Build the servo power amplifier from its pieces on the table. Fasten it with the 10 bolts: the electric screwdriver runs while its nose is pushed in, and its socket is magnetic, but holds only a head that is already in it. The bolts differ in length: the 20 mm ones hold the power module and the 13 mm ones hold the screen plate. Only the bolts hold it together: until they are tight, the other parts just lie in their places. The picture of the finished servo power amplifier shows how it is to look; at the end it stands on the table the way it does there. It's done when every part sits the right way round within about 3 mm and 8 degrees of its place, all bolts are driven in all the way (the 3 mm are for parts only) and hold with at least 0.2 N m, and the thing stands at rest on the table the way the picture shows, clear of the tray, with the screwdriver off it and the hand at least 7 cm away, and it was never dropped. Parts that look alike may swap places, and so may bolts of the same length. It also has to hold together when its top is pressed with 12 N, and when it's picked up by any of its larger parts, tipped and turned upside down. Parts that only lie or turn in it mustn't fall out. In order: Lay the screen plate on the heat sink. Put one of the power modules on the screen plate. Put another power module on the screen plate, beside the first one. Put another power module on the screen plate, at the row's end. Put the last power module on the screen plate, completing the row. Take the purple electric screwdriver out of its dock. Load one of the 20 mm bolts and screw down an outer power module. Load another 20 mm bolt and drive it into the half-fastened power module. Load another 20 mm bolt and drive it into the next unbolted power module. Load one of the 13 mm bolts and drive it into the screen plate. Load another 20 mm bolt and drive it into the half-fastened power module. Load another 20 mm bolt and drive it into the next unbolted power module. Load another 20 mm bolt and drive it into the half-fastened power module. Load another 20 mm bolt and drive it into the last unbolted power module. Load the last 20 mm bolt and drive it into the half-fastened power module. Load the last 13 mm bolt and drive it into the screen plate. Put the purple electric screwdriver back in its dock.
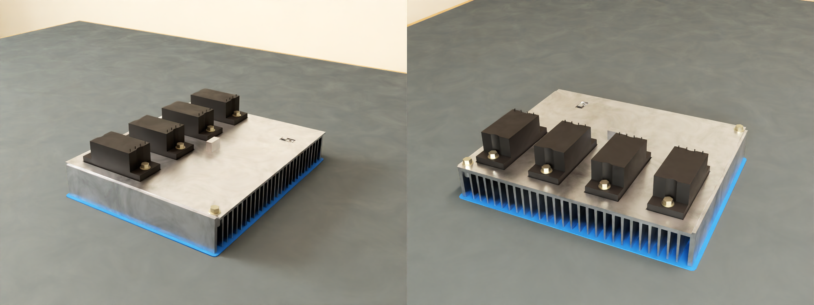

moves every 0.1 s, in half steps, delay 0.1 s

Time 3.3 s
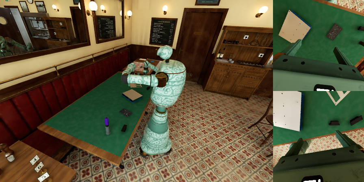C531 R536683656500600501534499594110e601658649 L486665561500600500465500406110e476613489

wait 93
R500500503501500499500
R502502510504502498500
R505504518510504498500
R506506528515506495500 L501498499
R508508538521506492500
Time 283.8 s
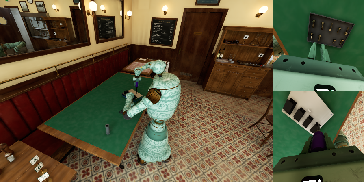C531 R504692600501600500599499515037e563621638 L484741527500600501423500564015e483693454

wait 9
R498502496 L500502497
R497504494 L500504497
R498504496 L500506497
R499504499 L500506497
R499506499 L497506497
R499508499 L497504497500498500500
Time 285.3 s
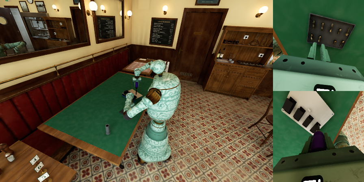C531 R503694599501600500599499515037e562622638 L484742526500600501423500564015e484694454

R501508499 L500504497
R503508500 L500506497
R503508500 L500506497
R503508500 L497506497
R503508500 L497506497
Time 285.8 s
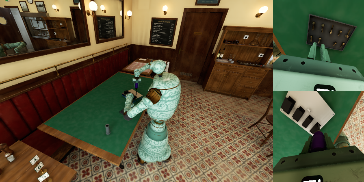C531 R503697599501600500599499515037e561623638 L484744525501600501423500564015e484694453

R500506500 L500506497
R500504500 L500504497
R501504499 L497504497
R501506499 L497506497499498501500
R501506499 L500506497
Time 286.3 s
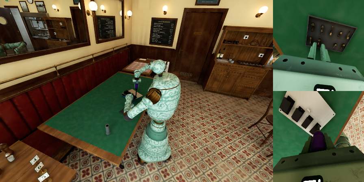C531 R503700599501600500599499515037e561624638 L483746525501600501423500564015e485695453

R503506500 L501506499500500500500
R503510500 L500506500
R501512499 L500506500
R501512499 L500504500
R501514499 L500506500
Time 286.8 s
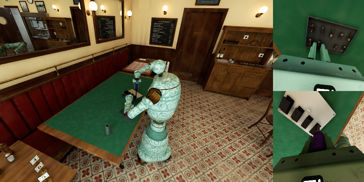C531 R503701599500600501599500516037e560625638 L483748524500600500422500563015e486696452

R500508500 L500506500
R501504499 L501506499
R503506500 L501504499500500500493
R501508501
R501508501
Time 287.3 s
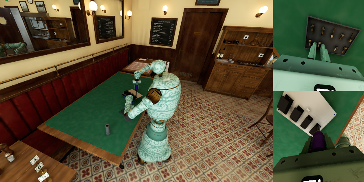C531 R503704599500600500599500515037e560626639 L483749524500600500422500563008e486696452

L500498497
R503506500 L497498494
hold
R503508500 L497500497
hold
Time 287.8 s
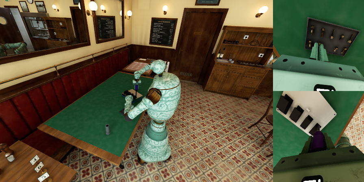C531 R503704599500600500599500515037e560626639 L482749524500600500422500563006e486696452

R501506501 L500498500
L500498500500500500494
hold
hold
hold
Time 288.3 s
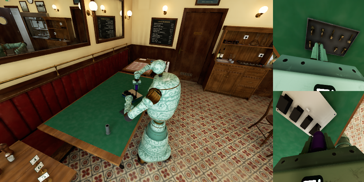C531 R503704599500600500599500515037e560626639 L482749523500600500422500563004e486696451

R503508500
hold
hold
hold
R500506500
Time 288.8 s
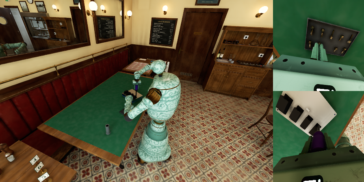C531 R503705599500600500599500515037e560627639 L482749523500600500422500563004e486696451

hold
hold
hold
R503506500
hold
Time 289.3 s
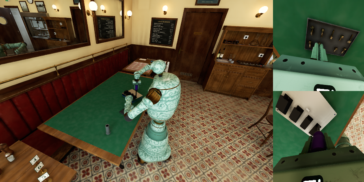C531 R503705599501600500599499515037e559627638 L482749523500600500422500563004e486696451

hold
hold
R503506500
hold
R500506500
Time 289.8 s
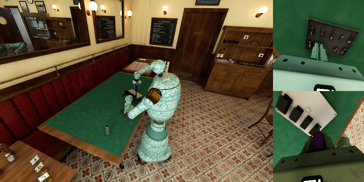C531 R503705599500600500599500515037e560627639 L482749523500600500422500563004e486696451

R500506500
R501506501
hold
R503506500
R503506500
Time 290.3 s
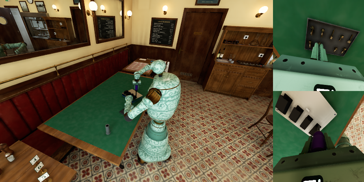C531 R503705599500600500599499515037e559627639 L482749523500600500422500563004e486696451

hold
R503506500
R501506501
hold
R503506500
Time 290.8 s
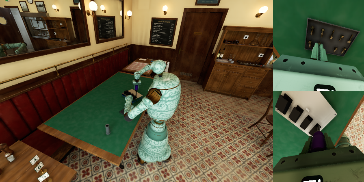C531 R503706599500600500599500516037e560627639 L482749523500600500422500563004e486696451

hold
R503506500
hold
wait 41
L501498501
R503498500 L501494501
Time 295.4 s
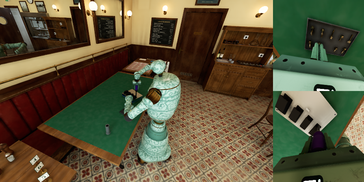C531 R503706599500600500599500515037e559627639 L482749523500600500422500563004e486696451

R503488500 L499486501
R500474497 L496474502500502503500
R493456493 L493466502500506508500
R480444481 L489466506500512517500
R465444467 L481468512499518527500
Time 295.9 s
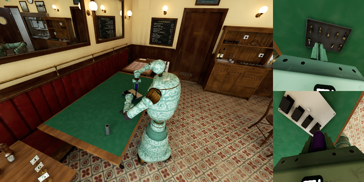C531 R502699598502600501599498515037e559625638 L481743524496600501425496566004e484694452

R446450458 L471472519500524535500
R435460450 L464476524498528542500
R428474440 L461480527497530547500
R425486434 L460480528494528550500
R424492431 L458482529492528550500
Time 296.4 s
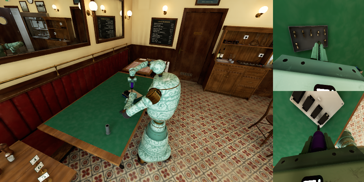C531 R485689585501600501599499515037e543618630 L471736530460591504449474582004e482691457

R423496430 L460484531489528550500
R419500432 L460484531486526550500
R417500433 L460486531484524549500
R419504432 L458490529482522549500
R420506433 L458492529480518550500
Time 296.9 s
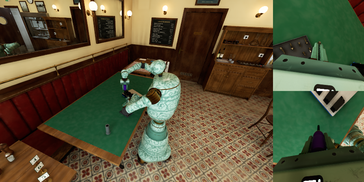C531 R463689566502600500599498515037e522619611 L460732539424565508484470594004e480688465

R429506438 L461494529480516550500
R442504448 L465496528479514549500
R459502467 L465496525477512547500
R475500482 L470494524477510545500
L476494519480506536500
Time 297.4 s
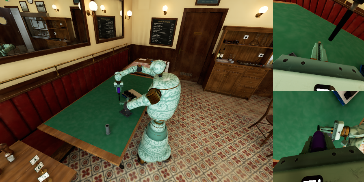C531 R447691553501600501599499515037e509624590 L449731547404526510507489599004e482686478

L485494513487504526500
R501496501 L493494507492502514500
R500496500
L501498501499500501500
hold
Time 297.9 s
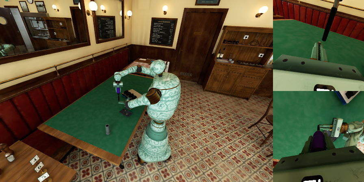C531 R447691552501600501599499515037e508624589 L446729550401510511511500599004e486686484

hold
hold
hold
hold
L501498499
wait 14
L499496507
L496492516
L498488514
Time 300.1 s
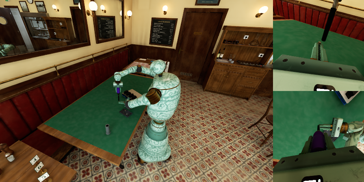C531 R447691552501600501599499515037e508624589 L446729550401510511511500599004e486685485

L500488506
L501490501
L501490501
L501488501e494492503
L500486500
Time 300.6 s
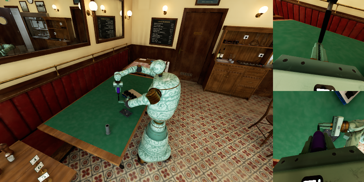C531 R447690552501600501599499515037e508624589 L446727552401511511511500599004e486684486

L501486499
L503486500
hold
hold
hold
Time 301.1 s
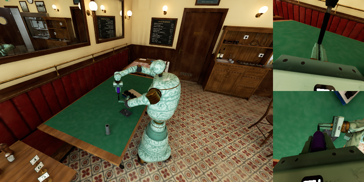C531 R447690552501600501599499515037e508624589 L446725552401511511511500599003e484683486

hold
hold
hold
hold
hold
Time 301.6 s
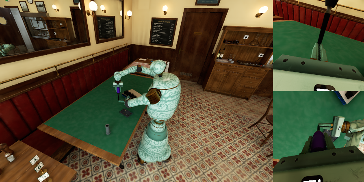C531 R447690552501600501599499515037e508624589 L446725552401510511511500599004e484683486

hold
hold
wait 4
L500496500500500503517
hold
hold
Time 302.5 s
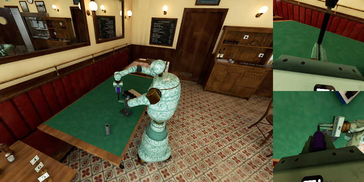C531 R446690552500600501599499515037e508624589 L446725552401510511511500599014e484683486

hold
hold
L507500498
L513502498
L520504497
